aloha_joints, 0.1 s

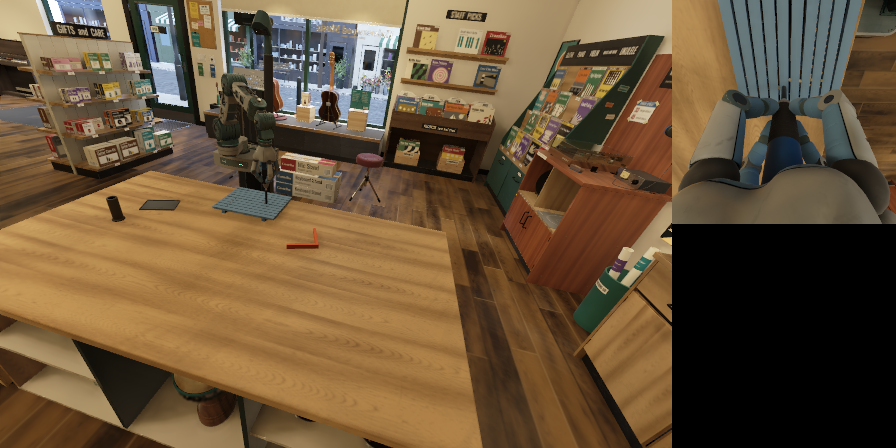R joints -17 -39 23 95 0 63 -79, 438 381 168, -2 -2 -100, -72 70 0, 25, tips 0 -23 156, 23 0 155, 0 22 156, -21 0 156. Torso joints 554. Base. Camera 1581 958 695, -84 -16 -51, -24 96 10
[-0.304, -0.678, 0.397, 1.666, -0.009, 1.105, -1.387, 0.16, 0.000, -0.023, 0.156, 0.023, 0.000, 0.155, 0.000, 0.022, 0.156, -0.021, 0.000, 0.156, 0.554, 0.000, 0.000, 0.000]

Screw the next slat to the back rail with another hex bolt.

[-0.310, -0.675, 0.401, 1.654, -0.010, 1.107, -1.382, 0.07, -0.001, -0.007, 0.148, -0.005, -0.003, 0.138, -0.004, -0.002, 0.142, 0.006, -0.003, 0.140, 0.554, 0.000, 0.000, 0.000]
